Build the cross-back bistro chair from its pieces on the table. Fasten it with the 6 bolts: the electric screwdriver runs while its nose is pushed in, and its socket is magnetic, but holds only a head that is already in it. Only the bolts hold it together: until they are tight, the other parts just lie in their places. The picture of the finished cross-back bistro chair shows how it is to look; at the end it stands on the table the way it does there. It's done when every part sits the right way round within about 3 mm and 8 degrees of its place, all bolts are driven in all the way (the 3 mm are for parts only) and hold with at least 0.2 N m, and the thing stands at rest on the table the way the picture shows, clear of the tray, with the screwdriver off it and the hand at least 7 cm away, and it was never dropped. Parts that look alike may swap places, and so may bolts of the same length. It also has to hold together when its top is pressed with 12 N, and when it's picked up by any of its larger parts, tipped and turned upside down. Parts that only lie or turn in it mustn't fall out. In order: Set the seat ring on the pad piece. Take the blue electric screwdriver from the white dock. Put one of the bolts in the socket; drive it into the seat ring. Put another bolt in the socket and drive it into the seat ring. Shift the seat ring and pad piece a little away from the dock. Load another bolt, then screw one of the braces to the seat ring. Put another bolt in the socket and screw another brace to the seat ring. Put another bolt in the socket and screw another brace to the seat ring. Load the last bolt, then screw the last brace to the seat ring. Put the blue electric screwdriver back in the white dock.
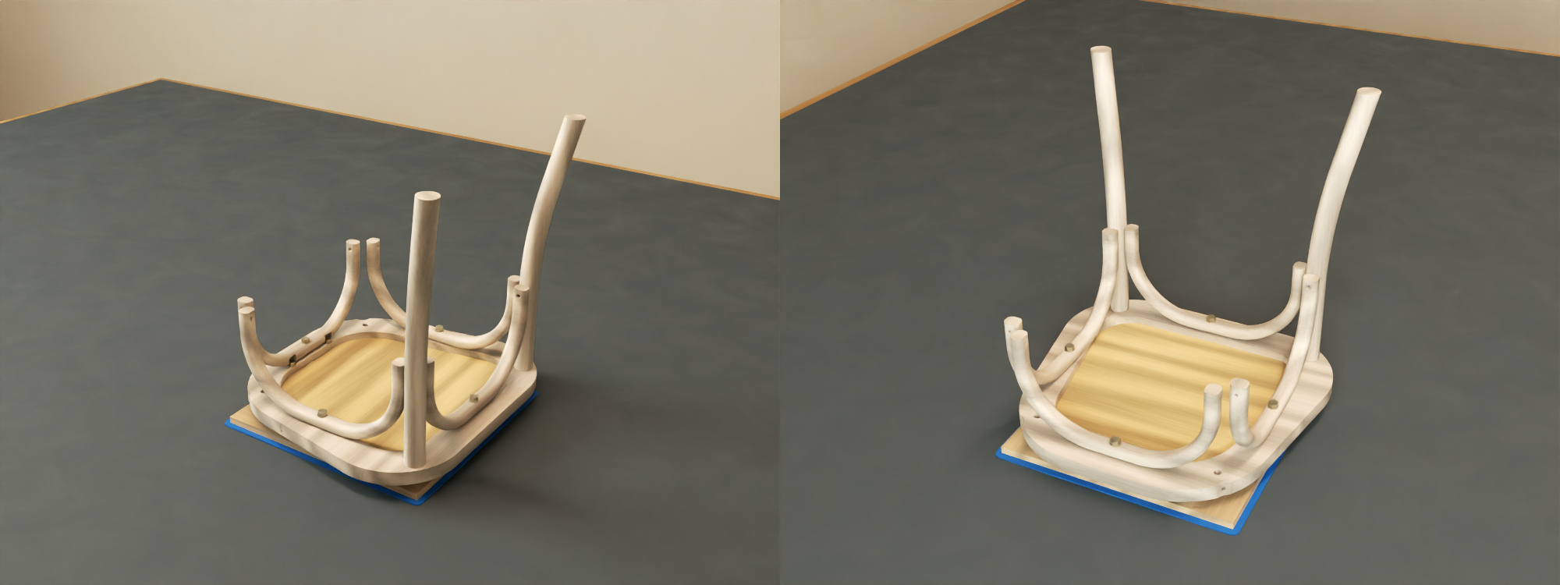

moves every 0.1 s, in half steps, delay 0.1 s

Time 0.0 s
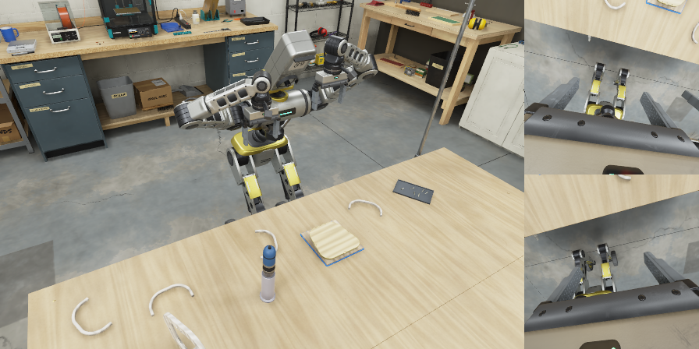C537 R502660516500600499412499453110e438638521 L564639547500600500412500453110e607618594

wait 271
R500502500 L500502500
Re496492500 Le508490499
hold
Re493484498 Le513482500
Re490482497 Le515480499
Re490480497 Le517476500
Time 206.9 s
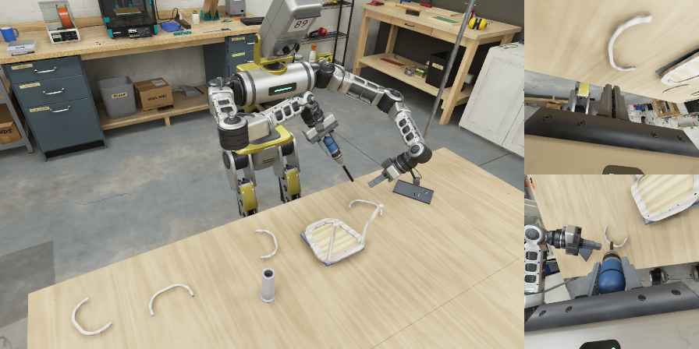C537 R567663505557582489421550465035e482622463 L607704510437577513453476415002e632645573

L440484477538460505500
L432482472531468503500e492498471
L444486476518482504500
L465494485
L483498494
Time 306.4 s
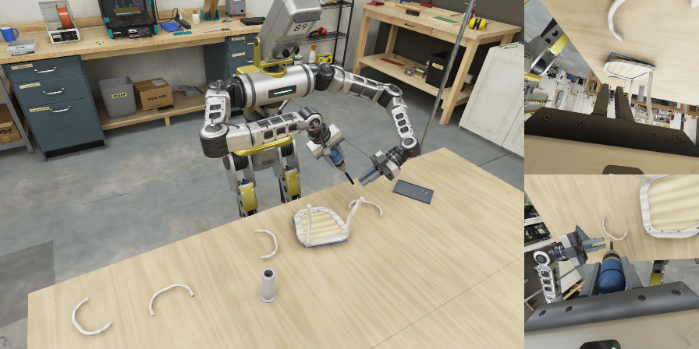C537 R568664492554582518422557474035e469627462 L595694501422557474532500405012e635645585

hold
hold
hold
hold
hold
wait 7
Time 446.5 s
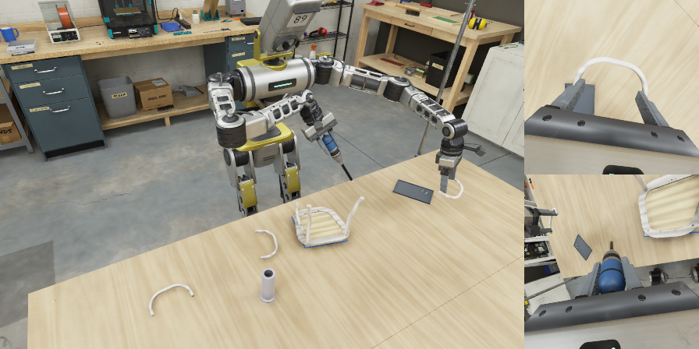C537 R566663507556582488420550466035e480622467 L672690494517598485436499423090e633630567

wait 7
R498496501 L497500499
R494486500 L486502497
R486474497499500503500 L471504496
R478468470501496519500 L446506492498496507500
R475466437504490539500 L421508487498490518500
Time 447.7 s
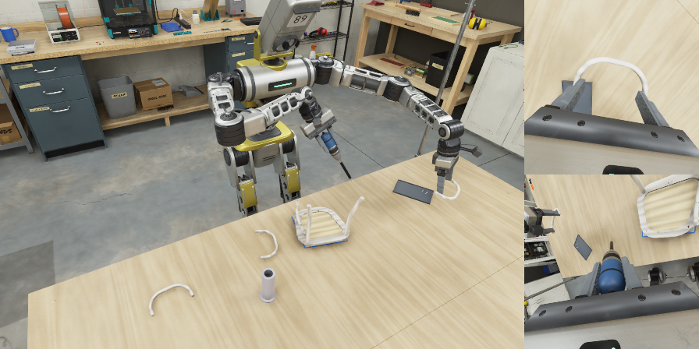C537 R564659506554583488419547465035e479620467 L667691493516598485437499423090e633630568

R478474412507486553500 L403512485498482530500
R485484406509484559500 L393514482498476541500
R486488403509484554500 L393516482498474548500e495516491
R486490405508486546500 L397512480500472551500
R492490426504492528500 L405510484503472554500
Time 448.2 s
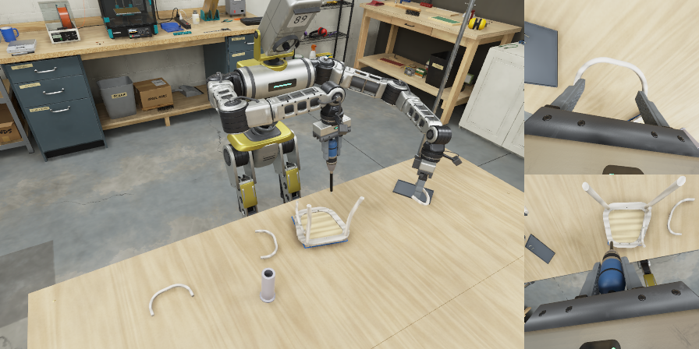C537 R560654482509600499411508456035e483611468 L641694488486598483457479412090e633634568

R500494453500496513500 L412508487505472556500
R502498476 L415506489509472554500
L416504486511474553500
L413504485513476553500
L412506487515478552500
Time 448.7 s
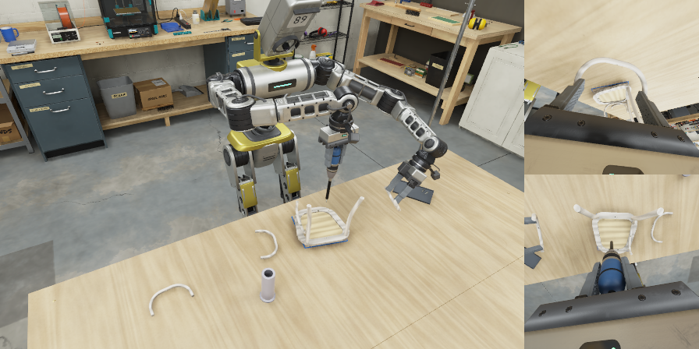C537 R559654473499600500412500453035e488610470 L617696484445581481494473404092e629641564

L410506486517480553500e477534483
L406506483519482553500
L400508483520484548500
L399510486518488544500
L410514488513492529500
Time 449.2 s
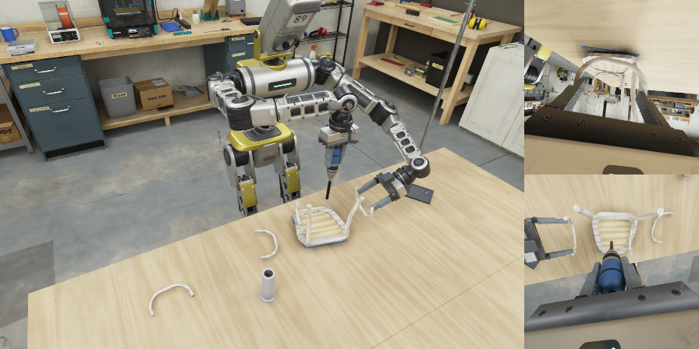C537 R559654473499600500412500453035e488610470 L591698479416551480520494402092e623652559

L426520491506496515500
L451518495
L475514496500500500500
L493508498
hold
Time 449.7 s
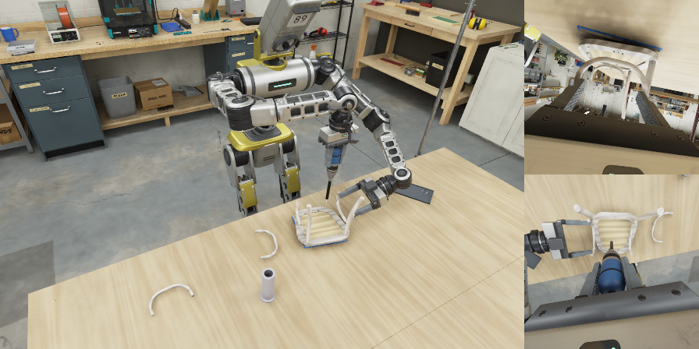C537 R559654473499600500412500453035e488610470 L577702477412542480523500403092e617659558

hold
hold
hold
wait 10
L495502498
L489504498501500497500
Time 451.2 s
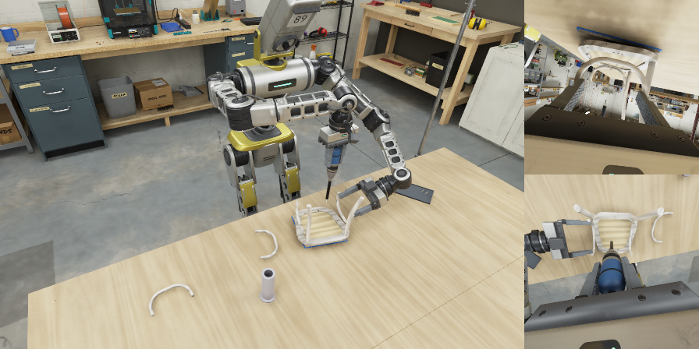C537 R559654473499600500412500453035e488610470 L577702477412543479523500403092e617659557

L484508497501502497500
L482510498501502497500
L484510497
L491510499
L497508499e501496497
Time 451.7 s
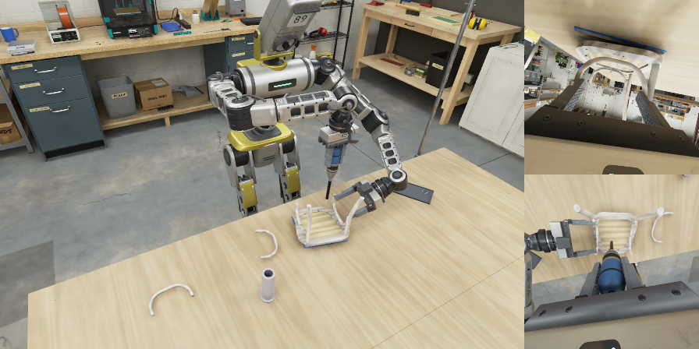C537 R559654473499600500412500453035e488610470 L574704476412544481522500402092e616660556

L500506500
L504504499
L504504499
hold
L503504501
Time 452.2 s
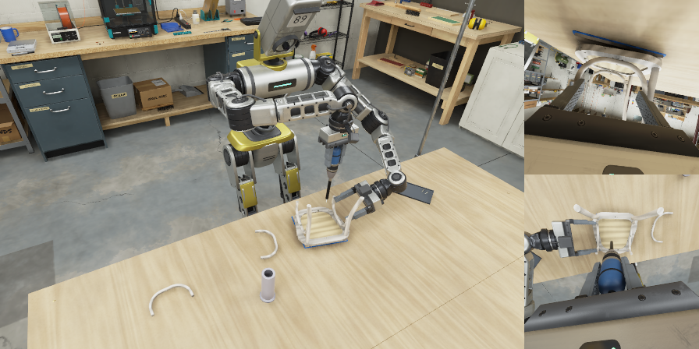C537 R559654473499600500412500453035e488610470 L573706476412544481521500402092e616660555

L501504502
L496502501
L498504501
L499502498
L499504498
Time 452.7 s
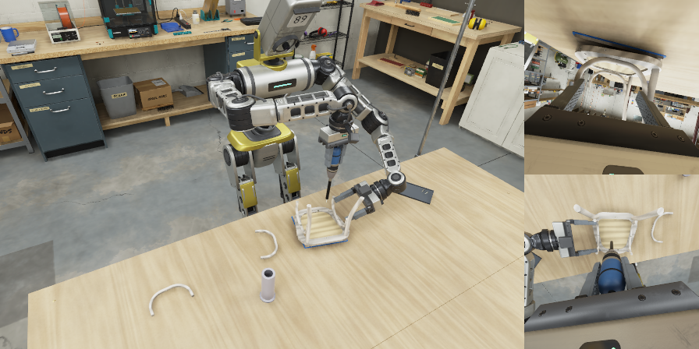C537 R559654473499600500412500453035e488610470 L573706476412544481522500402092e616660556

hold
L499504498499500498500
hold
hold
hold
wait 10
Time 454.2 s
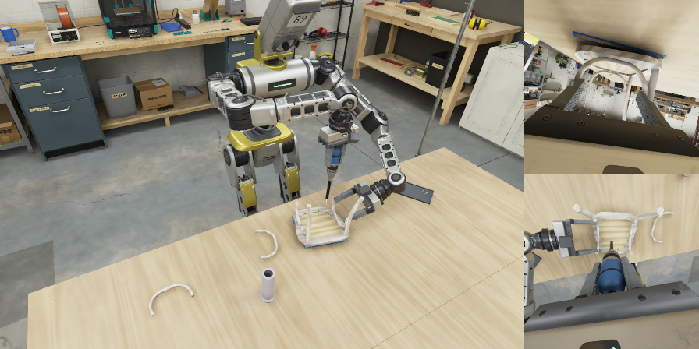C537 R559654473499600500412500453035e488610470 L573706476412544481521500402092e615660555

hold
hold
hold
hold
hold
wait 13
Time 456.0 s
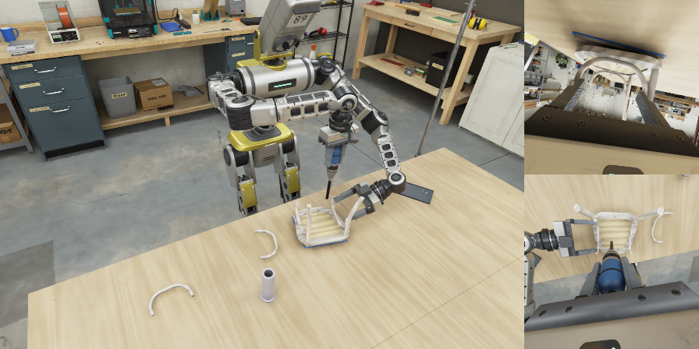C537 R559654473499600500412500453035e488610470 L573706476412544481521500402092e615660555

hold
R504502499
R513512500500502500500
R523528500500510500500
R541548502500528500500
R553564504500540500500
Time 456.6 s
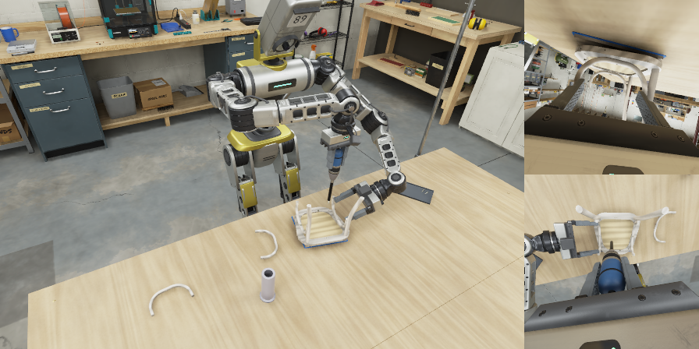C537 R562657473500600500410500456035e491611471 L573706476412544481521500402092e615660555

R553568506500542500500
R543562506499536498500e538526516
R524544502499522498500
R508526499
R502510499
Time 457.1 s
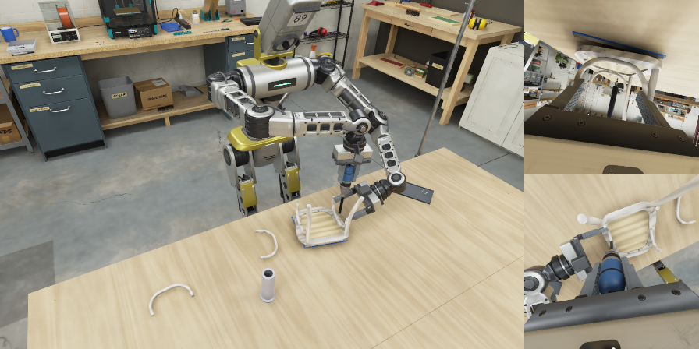C537 R573673475500600500401500486035e501619475 L573706476412544481521500402092e615659555

R500502500
hold
hold
hold
hold
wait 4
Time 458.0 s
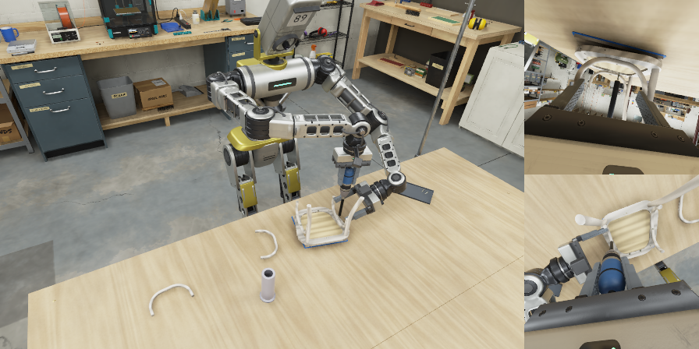C537 R573674475500600500401500487035e501620475 L573706476412544481521500402092e615659555

hold
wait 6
R501500502
R500502506
R499508509
R498512507
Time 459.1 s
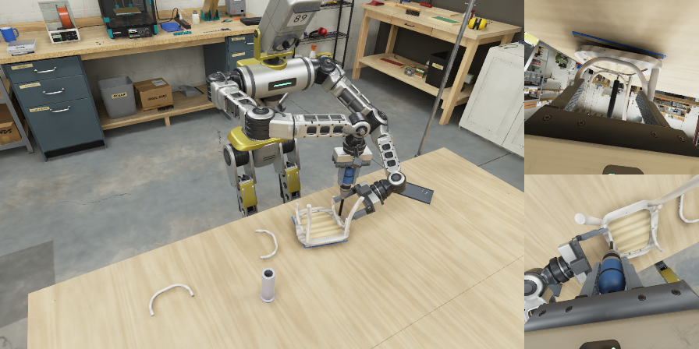C537 R573675475500600500401500487035e501620475 L573706476412544481521500402092e615659555

R500512504
R499508503
hold
hold
hold
